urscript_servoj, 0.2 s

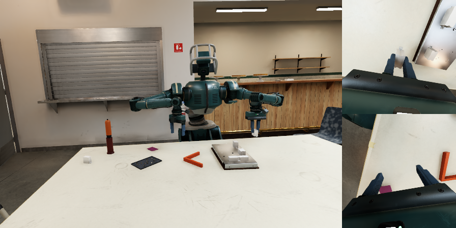R joints 66 69 -70 141 -98 95 -60, 291 -236 108, 0 1 -100, 76 65 0, 90. L joints 72 55 -69 115 -97 99 54, 412 235 128, 0 0 -100, -6 -100 0, 21. Torso joints 326. Base. Camera 1567 -358 467, -98 6 -18, 7 100 -4
servoj([1.1492, 1.2006, -1.2258, 2.4574, -1.7031, 1.6494, -1.0447]) # right
rq_move(46) # right
servoj([1.2586, 0.9675, -1.2114, 2.0057, -1.6953, 1.7317, 0.9373]) # left
rq_move(206) # left
set_torso([0.326])
set_base([0.000, 0.000, 0.0000])

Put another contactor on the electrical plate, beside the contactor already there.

servoj([1.1498, 1.1989, -1.2258, 2.4579, -1.7029, 1.6508, -1.0427]) # right
servoj([1.2585, 0.9708, -1.2103, 2.0069, -1.6938, 1.7313, 0.9355]) # left
rq_move(229) # left
set_base([0.000, -0.033, -0.0001])
